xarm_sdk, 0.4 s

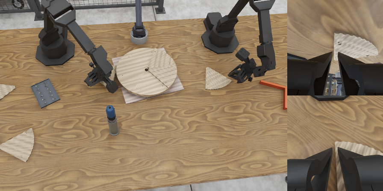R 266 -264 783, -49 -42 -77, -69 72 5, 10. L 341 428 806, -46 -44 -77, 69 -73 0, 10. Camera 1031 -111 1744, -54 8 -84, 11 99 2
right.set_servo_cartesian([266.3, -263.7, 783.0, 176.4, -39.8, -134.0])
right.set_gripper_position(129)
left.set_servo_cartesian([340.9, 428.4, 806.3, 179.9, 39.3, 43.3])
left.set_gripper_position(133)

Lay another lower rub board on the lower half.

right.set_servo_cartesian([266.3, -263.6, 778.5, 176.4, -39.8, -134.0])
left.set_servo_cartesian([341.1, 428.4, 806.6, 179.9, 39.2, 43.3])
